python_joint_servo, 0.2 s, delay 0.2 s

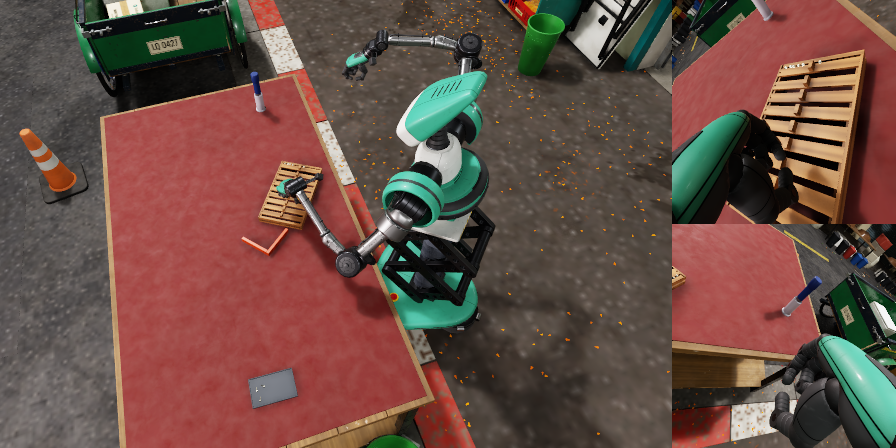R joints -13 110 29 104 103 -53 9, 540 -348 263, 0 0 -100, 97 26 0, 2, tips 18 34 106, 18 59 108, 6 43 74, -10 40 66, -21 39 59. L joints 35 36 -17 107 51 -82 -6, 537 197 79, -4 -1 -100, -82 57 3, 2, tips 18 -35 107, 18 -60 108, 6 -43 74, -10 -41 66, -21 -39 60. Torso joints 201. Base. Camera -162 1129 1579, 27 -49 -83, -89 -46 -2
right.servo_j([-0.222, 1.922, 0.499, 1.809, 1.806, -0.926, 0.163])
right.gripper.move(0.002)
right.move_thumb(0.018, 0.034, 0.106)
right.move_index(0.018, 0.059, 0.108)
right.move_middle(0.006, 0.043, 0.074)
right.move_ring(-0.010, 0.040, 0.066)
right.move_little(-0.021, 0.039, 0.059)
left.servo_j([0.605, 0.627, -0.292, 1.874, 0.886, -1.431, -0.113])
left.gripper.move(0.002)
left.move_thumb(0.018, -0.035, 0.107)
left.move_index(0.018, -0.060, 0.108)
left.move_middle(0.006, -0.043, 0.074)
left.move_ring(-0.010, -0.041, 0.066)
left.move_little(-0.021, -0.039, 0.060)
torso.move(0.201)
base.move(0.000, 0.000, 0.000)

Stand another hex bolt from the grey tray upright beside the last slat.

right.servo_j([-0.222, 1.923, 0.498, 1.809, 1.805, -0.925, 0.164])
right.move_thumb(0.018, 0.035, 0.106)
right.move_middle(0.006, 0.043, 0.073)
left.servo_j([0.363, 0.756, -0.083, 2.031, 0.830, -1.400, 0.088])
left.move_index(0.018, -0.059, 0.108)
left.move_little(-0.021, -0.039, 0.059)
